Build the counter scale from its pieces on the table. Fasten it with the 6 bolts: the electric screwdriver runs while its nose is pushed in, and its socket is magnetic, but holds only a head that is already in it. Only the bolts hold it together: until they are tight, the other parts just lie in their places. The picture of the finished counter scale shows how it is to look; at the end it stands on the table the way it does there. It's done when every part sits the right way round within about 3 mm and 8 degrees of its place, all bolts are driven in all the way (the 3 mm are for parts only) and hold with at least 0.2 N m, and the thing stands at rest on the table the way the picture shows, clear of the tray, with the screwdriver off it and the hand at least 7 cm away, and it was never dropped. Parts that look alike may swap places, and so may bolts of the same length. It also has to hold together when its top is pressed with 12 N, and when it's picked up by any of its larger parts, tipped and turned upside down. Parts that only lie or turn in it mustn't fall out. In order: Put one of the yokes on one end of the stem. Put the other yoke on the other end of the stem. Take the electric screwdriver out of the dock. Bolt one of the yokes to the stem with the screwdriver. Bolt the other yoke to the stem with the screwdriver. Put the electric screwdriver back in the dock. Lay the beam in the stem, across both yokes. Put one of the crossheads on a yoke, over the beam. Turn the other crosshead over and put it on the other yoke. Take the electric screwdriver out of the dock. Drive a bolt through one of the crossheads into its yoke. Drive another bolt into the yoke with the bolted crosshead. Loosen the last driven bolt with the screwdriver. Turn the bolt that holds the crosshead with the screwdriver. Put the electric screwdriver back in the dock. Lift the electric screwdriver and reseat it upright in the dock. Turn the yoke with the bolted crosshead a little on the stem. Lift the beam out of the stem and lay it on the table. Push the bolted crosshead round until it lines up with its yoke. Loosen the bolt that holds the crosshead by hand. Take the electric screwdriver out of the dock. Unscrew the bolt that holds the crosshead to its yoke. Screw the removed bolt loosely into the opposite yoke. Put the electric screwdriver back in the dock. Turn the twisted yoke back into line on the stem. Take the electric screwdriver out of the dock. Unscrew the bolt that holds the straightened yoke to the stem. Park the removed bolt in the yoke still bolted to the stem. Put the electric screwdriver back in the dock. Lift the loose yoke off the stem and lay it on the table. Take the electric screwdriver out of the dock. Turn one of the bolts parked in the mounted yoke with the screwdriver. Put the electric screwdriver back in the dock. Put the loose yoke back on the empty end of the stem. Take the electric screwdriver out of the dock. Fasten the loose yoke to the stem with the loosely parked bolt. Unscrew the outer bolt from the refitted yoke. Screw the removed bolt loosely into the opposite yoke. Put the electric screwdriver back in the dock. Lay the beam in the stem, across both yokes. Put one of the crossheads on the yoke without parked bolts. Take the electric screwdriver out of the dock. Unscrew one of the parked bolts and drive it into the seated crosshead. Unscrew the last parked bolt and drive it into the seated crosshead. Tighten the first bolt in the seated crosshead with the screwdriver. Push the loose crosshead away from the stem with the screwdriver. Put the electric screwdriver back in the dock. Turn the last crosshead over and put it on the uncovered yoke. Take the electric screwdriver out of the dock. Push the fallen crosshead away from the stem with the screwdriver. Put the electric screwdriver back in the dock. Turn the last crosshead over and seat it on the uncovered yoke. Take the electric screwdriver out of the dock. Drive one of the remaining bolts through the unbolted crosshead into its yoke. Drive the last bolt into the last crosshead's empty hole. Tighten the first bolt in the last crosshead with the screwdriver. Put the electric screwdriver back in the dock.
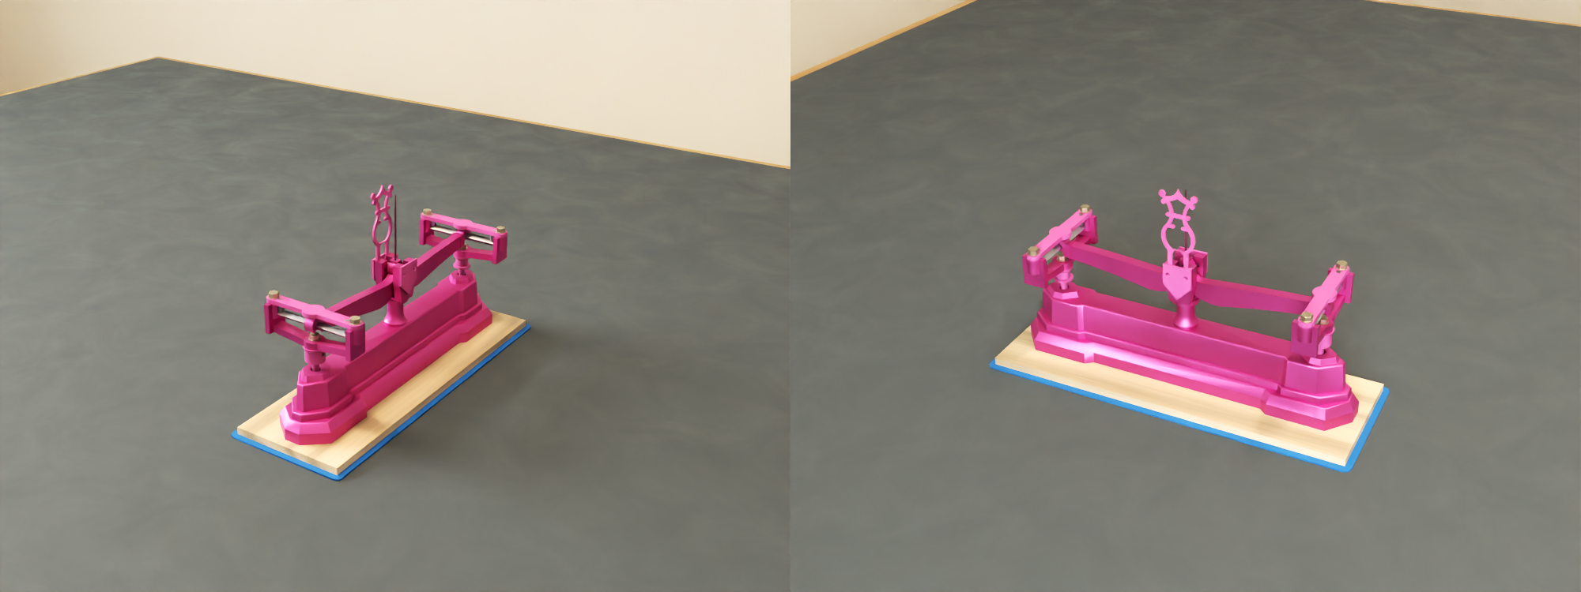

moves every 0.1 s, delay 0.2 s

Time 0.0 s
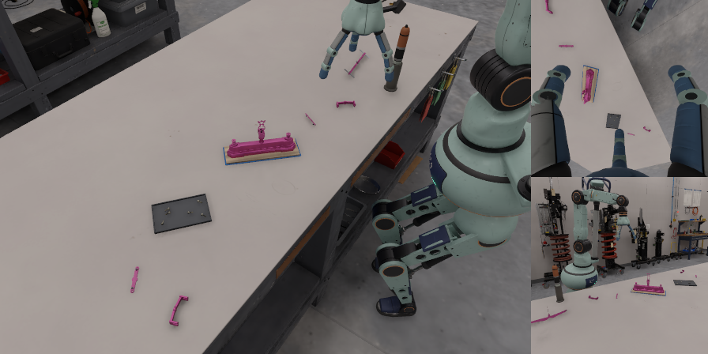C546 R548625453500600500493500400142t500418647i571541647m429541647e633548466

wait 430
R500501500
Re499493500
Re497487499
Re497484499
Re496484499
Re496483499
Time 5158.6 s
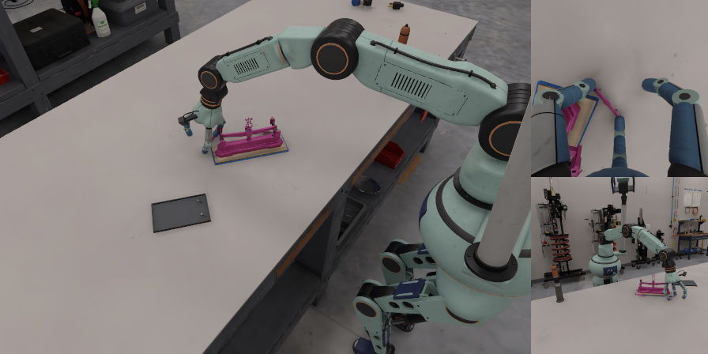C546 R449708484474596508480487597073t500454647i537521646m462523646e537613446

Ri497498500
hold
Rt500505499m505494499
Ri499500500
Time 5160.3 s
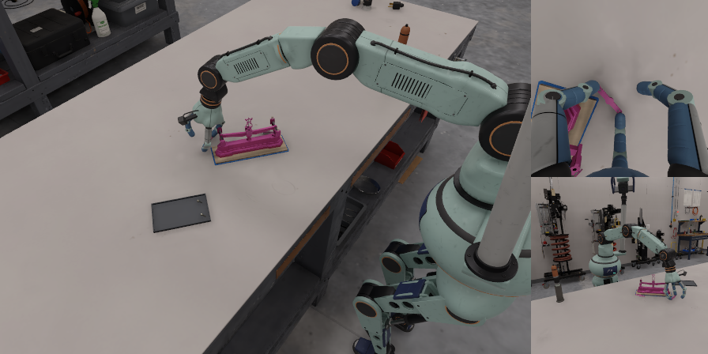C546 R448708484474596508480487597061t500459646i532518646m467520646e537613446

R500500500
R500499500
R500497500
R500496500t500504500i496498499m504497499
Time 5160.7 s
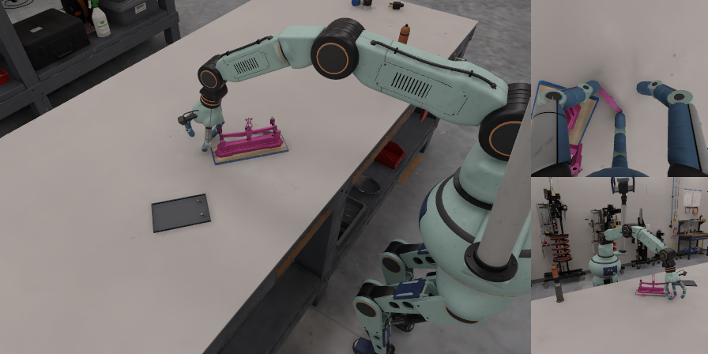C546 R449708484474596508480487597060t500460646i532518646m468520646e537612446

R500495500t500501501i502501501m498501501
R500496500
R500502500
hold
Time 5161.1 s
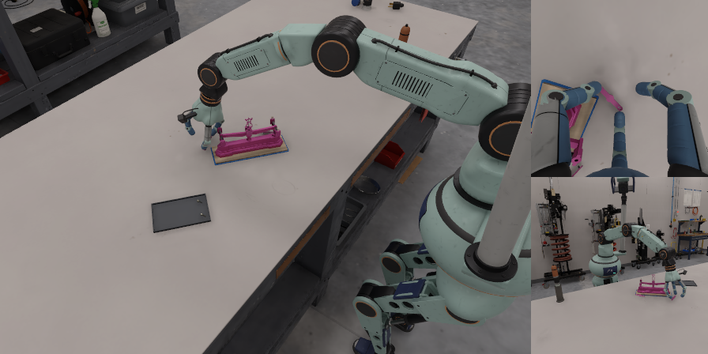C546 R448706484474596508480487597059t500462647i532519646m468519646e538611446

hold
hold
hold
hold
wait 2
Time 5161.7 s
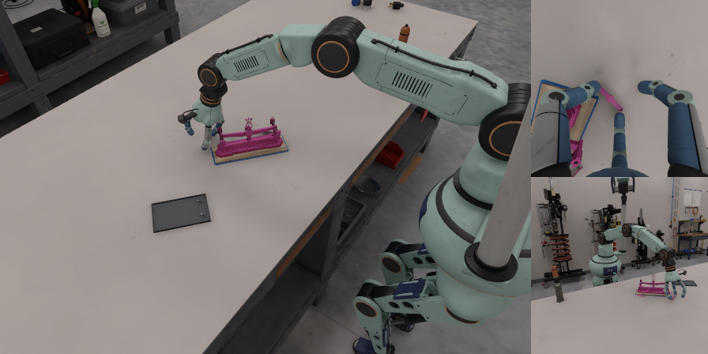C546 R448707484474596508480487597061t500461647i533519647m467519647e538611446

R500499500
R500497500
R500495500
hold
R500499500
hold
